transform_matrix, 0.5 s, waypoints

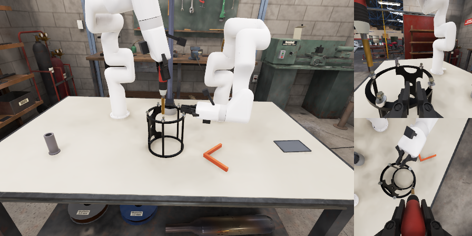R 478 -8 397, -9 23 -97, 92 38 1, 30. L 379 90 204, -18 -98 0, -98 18 -1, 12. Camera 1145 40 559, -89 1 -46, 0 100 3
right matrix: -0.371 0.924 -0.088 0.478 0.896 0.382 0.228 -0.008 0.245 0.006 -0.970 0.397; gripper: 0.030
left matrix: -0.004 -0.984 -0.180 0.379 0.006 0.180 -0.984 0.090 1.000 -0.005 0.005 0.204; gripper: 0.012

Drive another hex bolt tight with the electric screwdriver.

right matrix: -0.371 0.924 -0.088 0.476 0.896 0.381 0.228 -0.006 0.245 0.006 -0.970 0.389; gripper: 0.000
left matrix: -0.004 -0.984 -0.178 0.378 -0.003 0.178 -0.984 0.090 1.000 -0.004 -0.003 0.199
